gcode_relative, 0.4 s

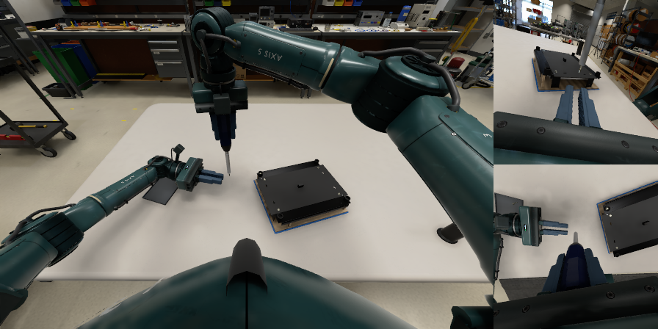R 480 56 1029, -1 0 -100, 17 -99 0, 29. L 484 92 848, -17 -98 -8, -98 17 3, 10. Base. Head 0 45. Camera 111 0 1289, 71 0 -71, 0 -100 0

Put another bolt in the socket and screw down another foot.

T1 G91 G1 X-12.1 Y-69.8 Z7.7 A0.0 B0.0 C0.0 S0.2
T2 G91 G1 X10.0 Y24.3 Z1.7 A13.5 B18.7 C6.0 S10.3
